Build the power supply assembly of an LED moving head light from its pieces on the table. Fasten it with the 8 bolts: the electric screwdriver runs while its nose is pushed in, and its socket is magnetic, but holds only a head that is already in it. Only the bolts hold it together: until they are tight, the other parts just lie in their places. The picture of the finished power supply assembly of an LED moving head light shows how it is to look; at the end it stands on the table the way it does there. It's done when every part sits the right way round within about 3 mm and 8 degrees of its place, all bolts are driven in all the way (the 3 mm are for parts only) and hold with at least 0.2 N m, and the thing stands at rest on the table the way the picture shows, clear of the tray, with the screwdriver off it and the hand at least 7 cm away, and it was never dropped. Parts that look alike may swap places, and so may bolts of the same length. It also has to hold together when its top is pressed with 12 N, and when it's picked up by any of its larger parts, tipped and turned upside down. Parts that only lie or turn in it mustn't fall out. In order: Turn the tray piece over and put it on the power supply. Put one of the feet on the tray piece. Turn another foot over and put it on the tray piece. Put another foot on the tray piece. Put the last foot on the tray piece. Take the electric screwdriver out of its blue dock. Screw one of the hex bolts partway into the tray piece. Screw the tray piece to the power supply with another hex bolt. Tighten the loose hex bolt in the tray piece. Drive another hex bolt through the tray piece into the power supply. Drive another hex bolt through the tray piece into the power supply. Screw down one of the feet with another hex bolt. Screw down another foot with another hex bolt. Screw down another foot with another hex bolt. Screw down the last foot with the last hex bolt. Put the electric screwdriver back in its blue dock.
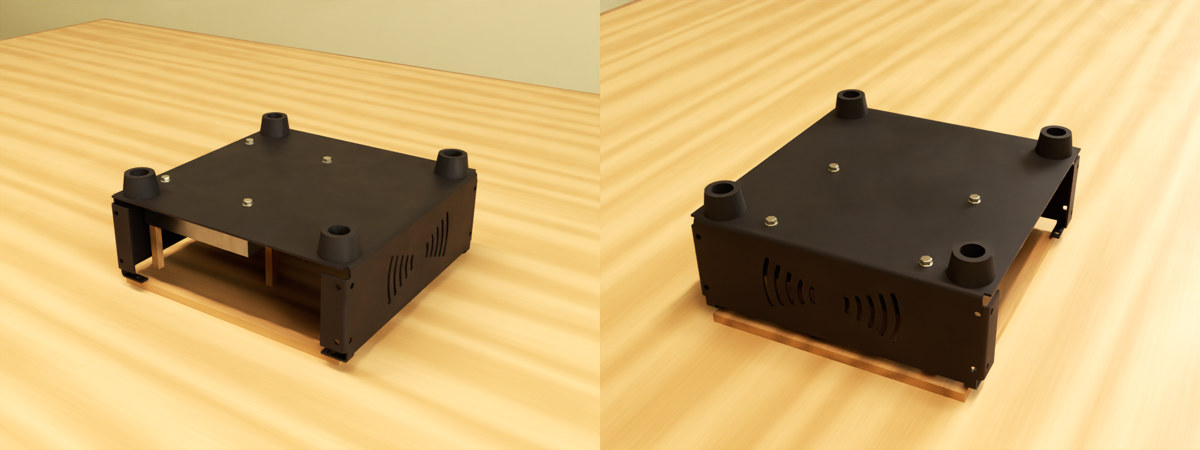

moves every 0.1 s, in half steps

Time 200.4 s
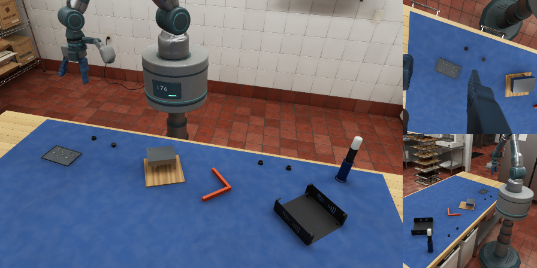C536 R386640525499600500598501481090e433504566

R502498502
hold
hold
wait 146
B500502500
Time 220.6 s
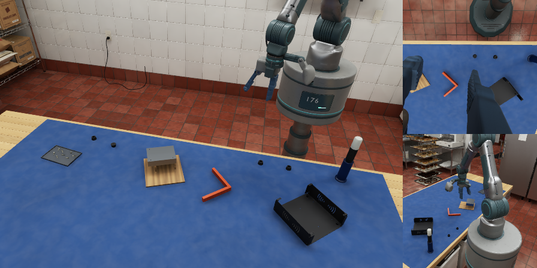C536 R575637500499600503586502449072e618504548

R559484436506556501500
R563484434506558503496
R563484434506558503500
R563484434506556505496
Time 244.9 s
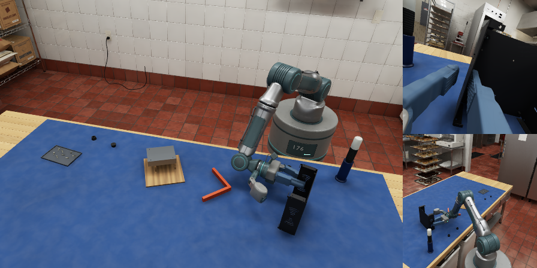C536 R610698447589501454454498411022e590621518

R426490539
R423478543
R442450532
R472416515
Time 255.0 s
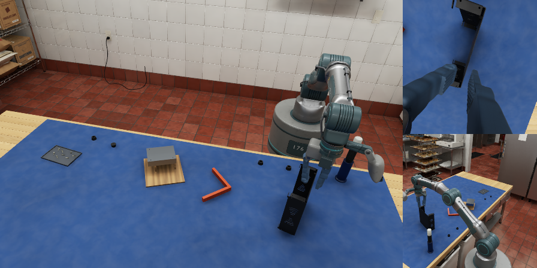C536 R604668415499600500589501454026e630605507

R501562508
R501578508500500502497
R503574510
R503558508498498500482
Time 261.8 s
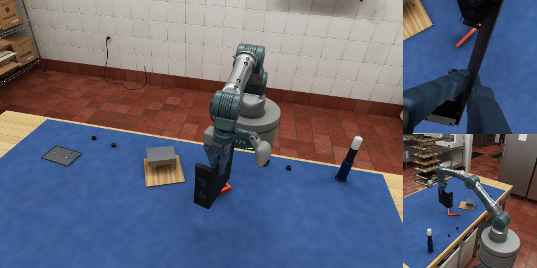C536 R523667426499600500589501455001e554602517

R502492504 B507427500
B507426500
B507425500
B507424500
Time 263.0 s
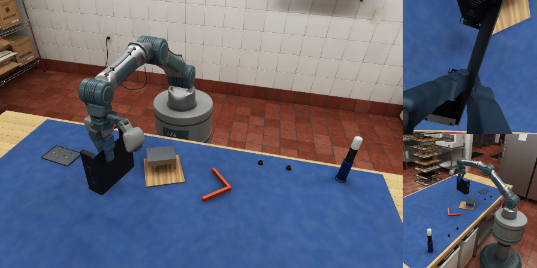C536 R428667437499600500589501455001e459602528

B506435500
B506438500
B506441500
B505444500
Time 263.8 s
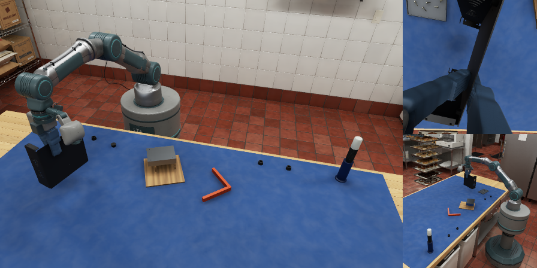C536 R382667442499600500589501455001e412602533

B503465500
B503470500
B502475500
B502480500
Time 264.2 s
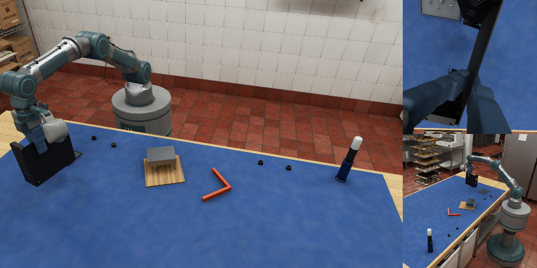C536 R370667443499600500589501455001e398602534

B502485500
B501490500
B500495500
hold
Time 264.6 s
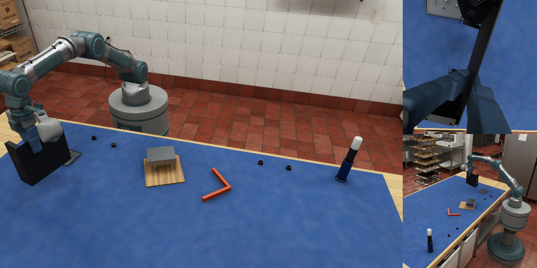C536 R366667444499600500589501455001e394602535

hold
hold
hold
hold
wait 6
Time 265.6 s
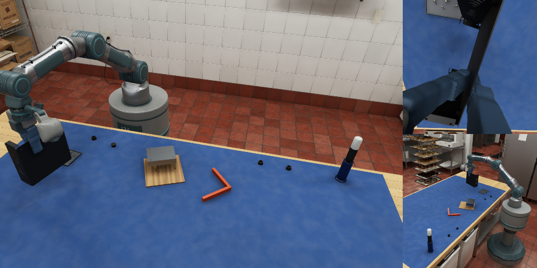C536 R367667444499600500589501455001e394602535

R511494507498498496500
R529494511497494490500
R548494519494492481500
R566498527491488473500
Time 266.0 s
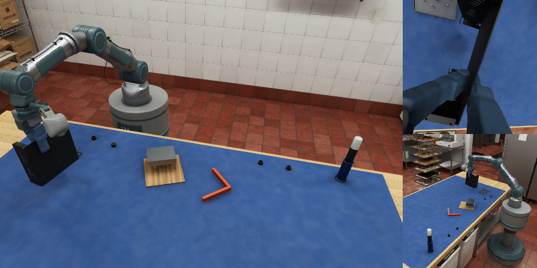C536 R374667446509599495591490459001e395598538

R575496532489486469500
R581494532489484467500
R581490530489484465500
R580484528492484463500
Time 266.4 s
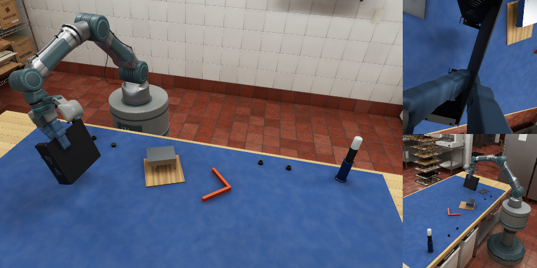C536 R389668451531594489590467471001e396588547

R578478528494482463500
R578476526493482465500
R578480526494484463500
R578490528496484463500
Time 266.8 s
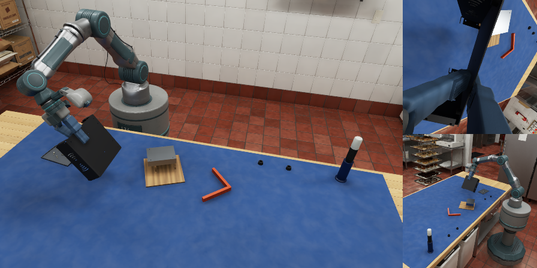C536 R408664457559580489579440485001e397586551

R576498528496484463500
R578502526498482462500
R580506526500482462500
R578512526500482462500
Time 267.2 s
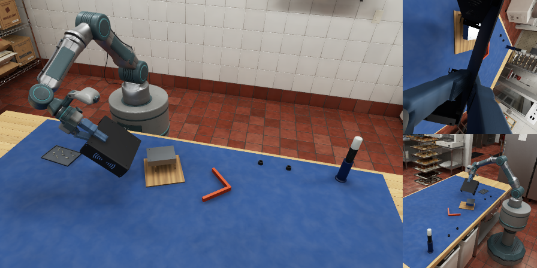C536 R424666461579562495561421496001e397587548

R576516524500484462500
R576518522502484462500
R578522520504484462500
R581524518504482460500
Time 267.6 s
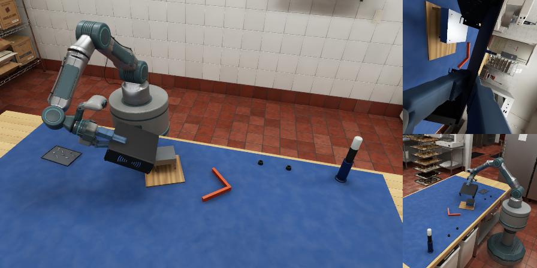C536 R441671465592538505538408502001e399594541

R583530518504482460500
R581536518506484462500
R579538518508484463500
R573538517508484465500
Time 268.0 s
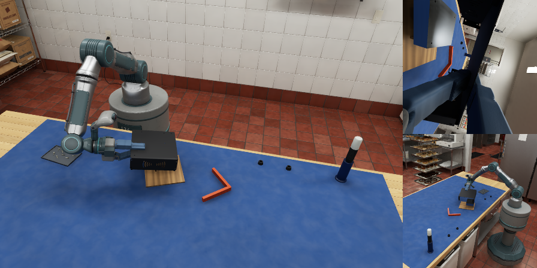C536 R458680468598511519511401502001e404608529

R555546514507488473500
R529554511504494484500
R511552509
R501546506502500496500
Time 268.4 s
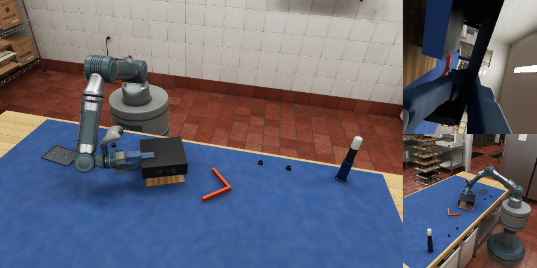C536 R465692470597502523502400501001e407621521

R500530504
hold
hold
hold
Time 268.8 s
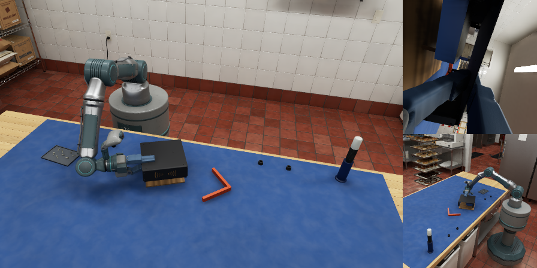C536 R465695470597502523502400500001e407624519

hold
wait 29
R500496504
R498506502502500496500
R498518502
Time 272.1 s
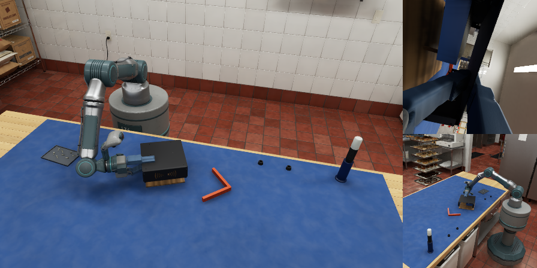C536 R464696470597501523501400500001e407625519

R496526500500500496500
R498526500500500496500
R498514502
R500502502
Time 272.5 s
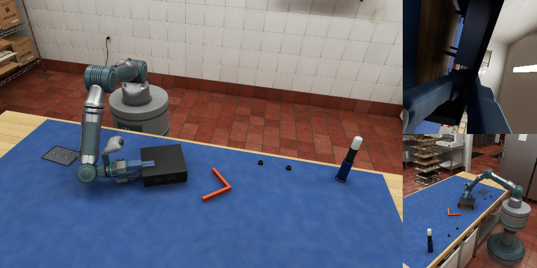C536 R464702470597500523500400500001e407630517

hold
hold
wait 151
R500498504
R500500504
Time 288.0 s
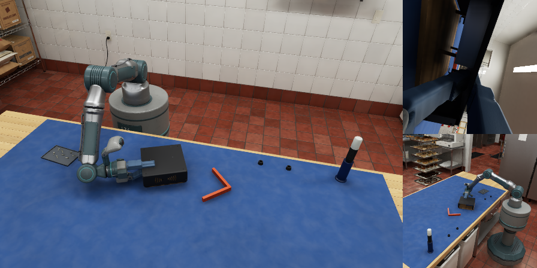C536 R464702470597500523500400500001e407630517

R500500504
R500496504502500498500
hold
hold
hold
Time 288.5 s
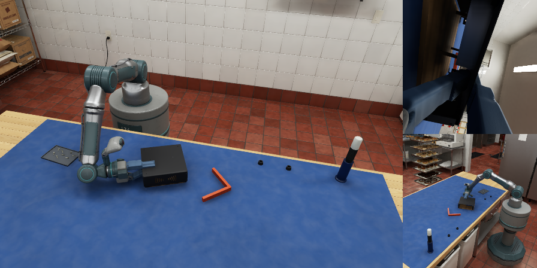C536 R464702470597500523500400500001e407630517

hold
hold
hold
hold
hold
hold
hold
hold
hold
hold
hold
hold
hold
hold
hold
hold
hold
R498496500
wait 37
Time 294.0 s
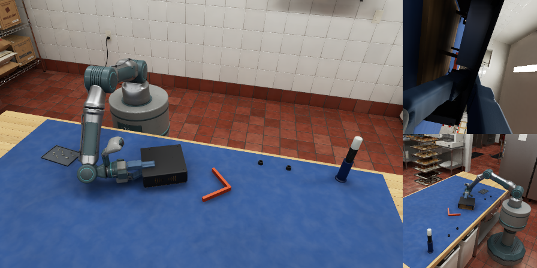C536 R464702470597500523500400500001e407631517

R498496502500500500514
hold
R498498502500500498504
R500496502
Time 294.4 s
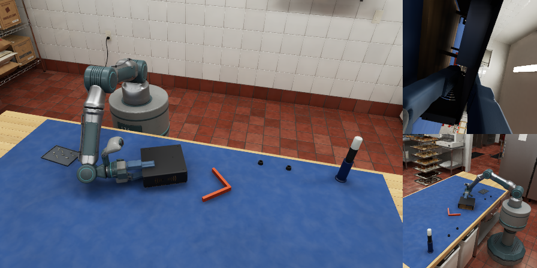C536 R464702470597500523500400500020e407631517

R500494502500500500493
R490494499
R476494498
R453496491
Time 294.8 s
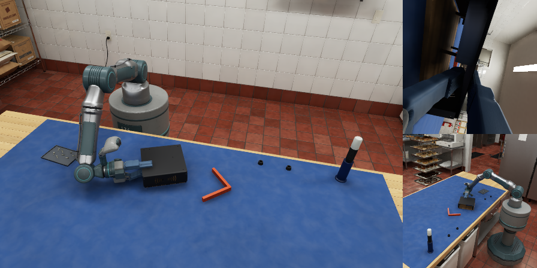C536 R461701469597500523500400499012e405631517

R433498487
R433498487
R447496491
R468496495
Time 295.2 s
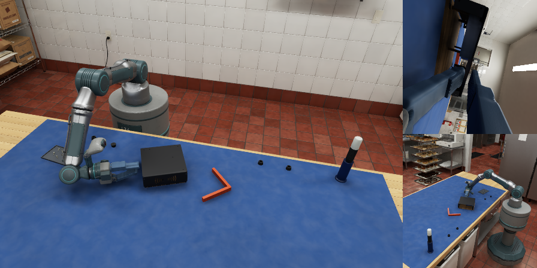C536 R448701466597500523500400500012e398634517

hold
hold
R502496502
hold
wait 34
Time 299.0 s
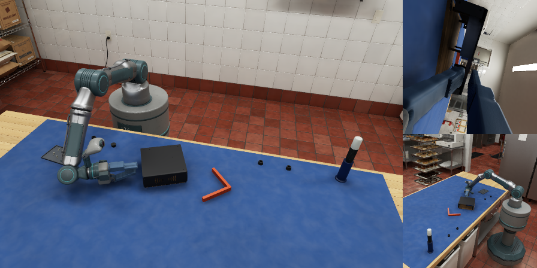C536 R447701466597500523500400499012e397634517

R500484504
R499462506500500502505
R484460520497502512500
R464480543493502525500
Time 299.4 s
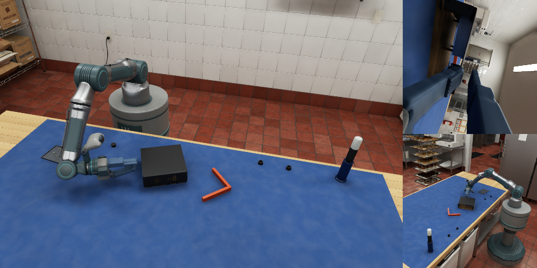C536 R447697467597501523501400500014e397627520

R446500559490500535500
R437512566488496543500
R431518569485494547500
R430518573485492547504
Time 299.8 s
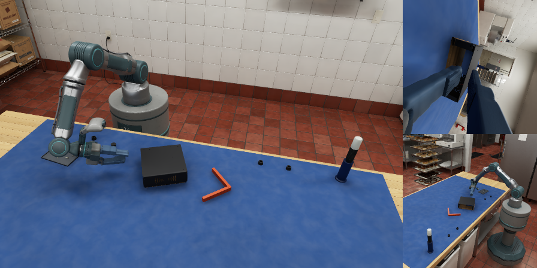C536 R435698479593529521528404507017e392609530

R430518575485490547500
R430520575483486547500
R430520575481484544500
R430522573481482544504
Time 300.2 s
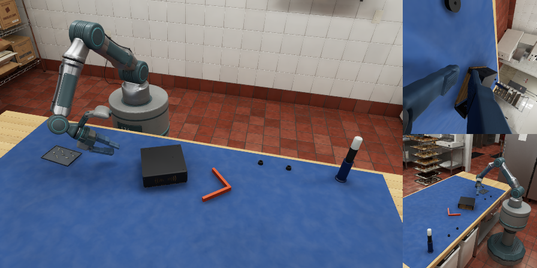C536 R420702495577559522556420521021e392593544

R429520571482478542500
R429518571482476542500
R428516573482476540500
R430514575480474540505
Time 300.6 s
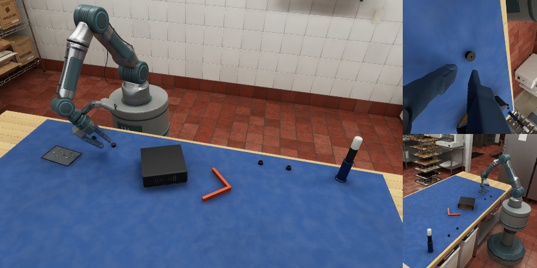C536 R403707512550584521573447542025e394581557

R430516573480470538500
R432516574480468536500
R435514566483470532500
R442510558485472529500
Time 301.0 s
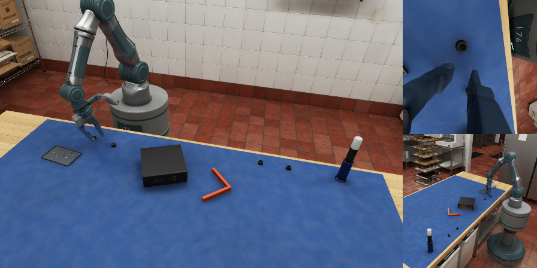C536 R389710527523596515572473564030e398573571

R453508546490478523500
R467506531492484515505
R482502516495490510500
R493500507
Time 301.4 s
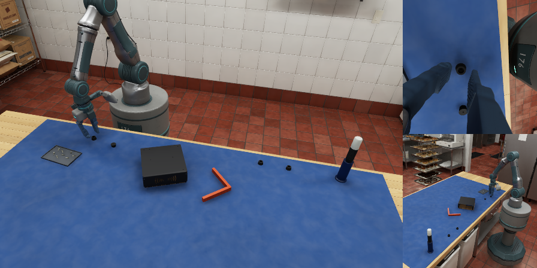C536 R381712534510599510565486574035e399570577

R500498504502500502497
hold
hold
hold
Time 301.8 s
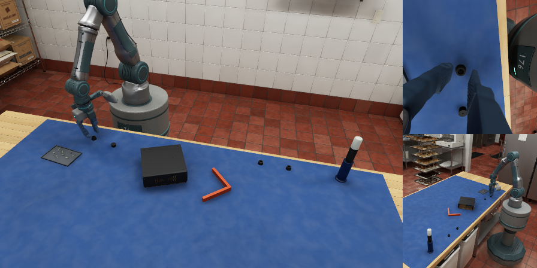C536 R381712535509599511566486574033e399570577

hold
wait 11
R500500500498500500503
R500512500498500500503
R500524500500498500503
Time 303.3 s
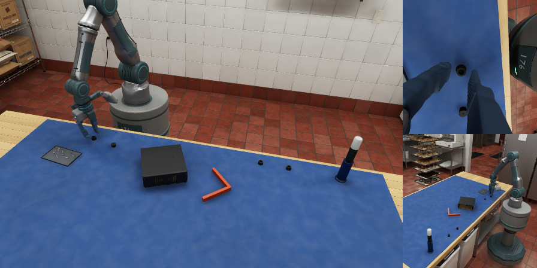C536 R381712534509599510566486574036e399571576

R498528498500498502495
R500524500500500502491
R500514500
R498504500
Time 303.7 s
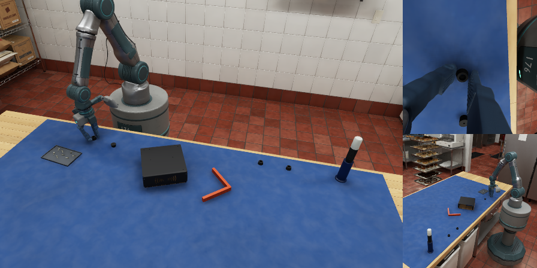C536 R381718534509599511565486575026e397573571

hold
R500498500
R502498500500500500489
hold
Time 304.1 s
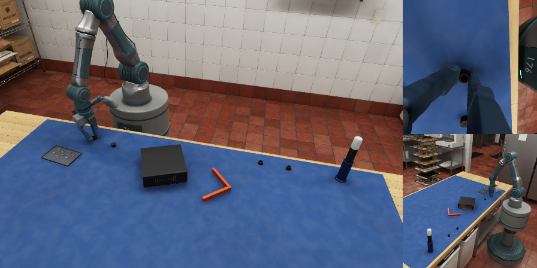C536 R381718534509599511565486575018e396573571

hold
hold
R500498502498500500496
hold
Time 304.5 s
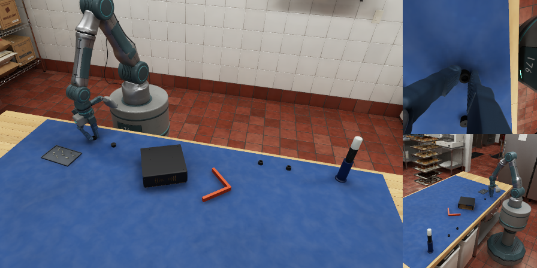C536 R381718534509599510565487575018e396573571

R500498502500500500500
hold
R502498500
hold
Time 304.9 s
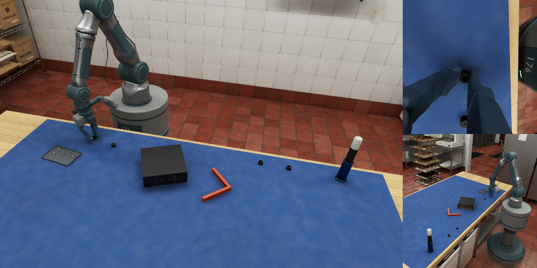C536 R381718534509599510565486575018e396573571

hold
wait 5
R502490500
R508470499
R519448492
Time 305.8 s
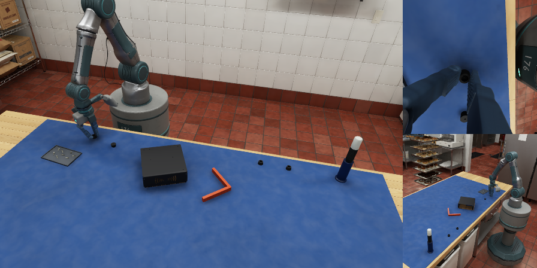C536 R382715533509599510565487575018e398572573

R540432480
R559426470
R570426465500500500500
R578432462
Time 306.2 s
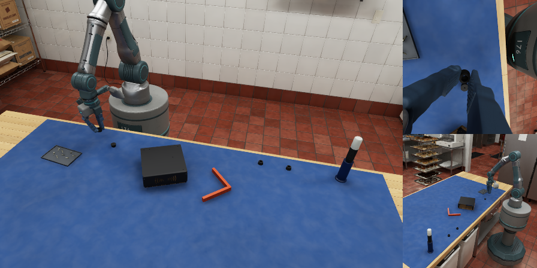C536 R392701527507599510565487575018e407567582

R585446456
R591462453
R593478451
R595488451
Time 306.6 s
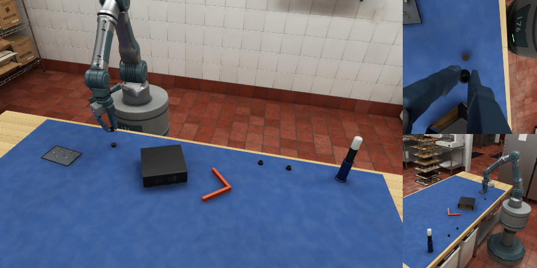C536 R410692517507599510566488575018e413567582

R595496451
R595502451
R595510451
R593514451
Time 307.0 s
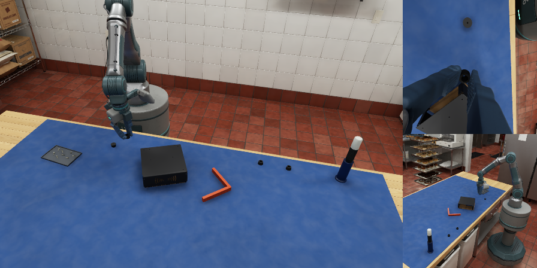C536 R433693505507599510566487574018e419570573

R589518451
R583520456
R566520464
R543516476
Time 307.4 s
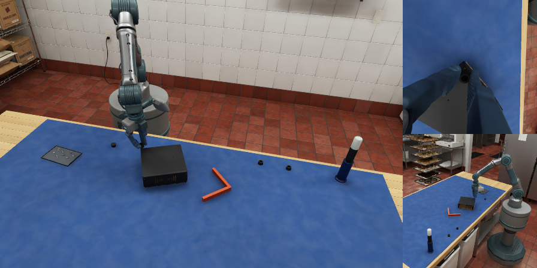C536 R448697496508599510565487574018e427575563

R519508490
hold
R500498502
R500498502500500498500
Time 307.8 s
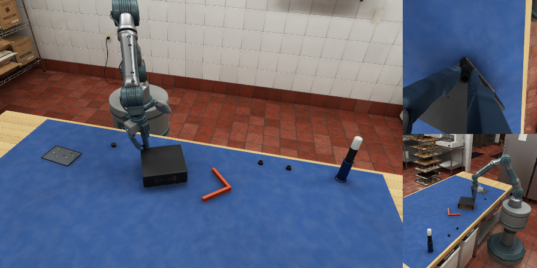C536 R450698495509599510565487574018e428576562

hold
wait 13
R498500504
R497506506
R497508506
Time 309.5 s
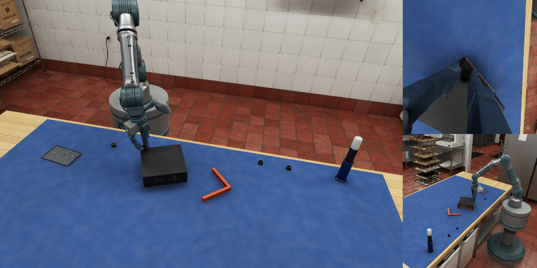C536 R450699495509599510565486574018e428577561

R497508508
R499504506
R500500504
hold
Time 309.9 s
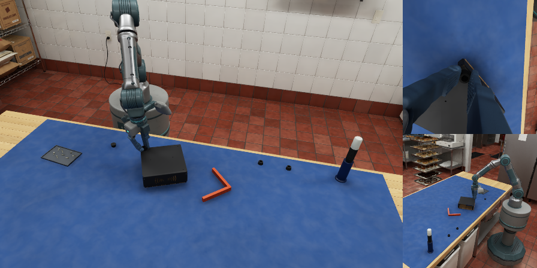C536 R450701496509599510565486574018e428577561

R498498502500500500515
R498498502500500500506
hold
hold
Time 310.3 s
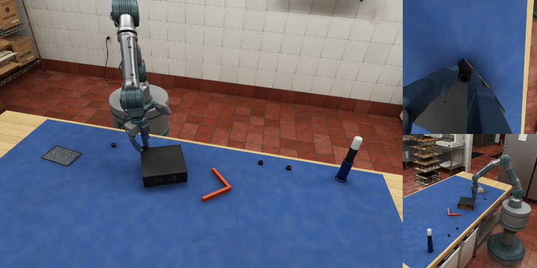C536 R450701496509599510565486574024e428577561

R500496502500500500503
hold
R502494504498500500504
R500486504
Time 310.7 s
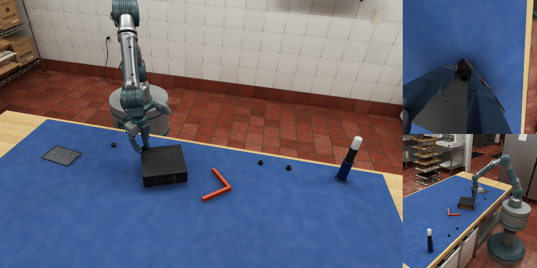C536 R450701496509599510565486574029e428577561

R498476504500500500500
R498474504
R500478504
R500484504
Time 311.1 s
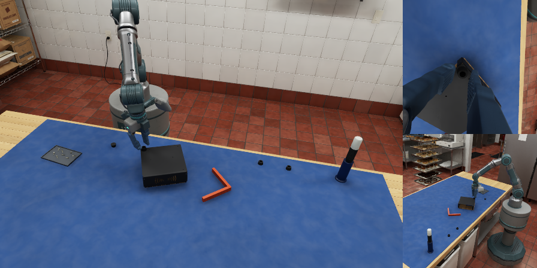C536 R450696497509599510565487574028e427575564

R500492502500500500504
hold
hold
R498498502500500500496
